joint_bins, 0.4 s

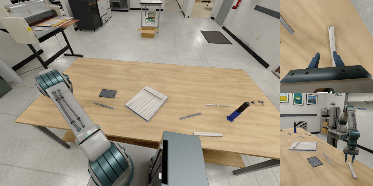R joints 36 61 -1 63 1 56 -2, 596 -393 85, -1 0 -100, 58 81 0, 45. Torso joints 533. Base. Head -80 47. Camera -59 71 785, 12 -67 -73, -98 -17 0

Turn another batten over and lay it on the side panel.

120 129 128 127 126 129 131 104 128 133 128 128 128 128
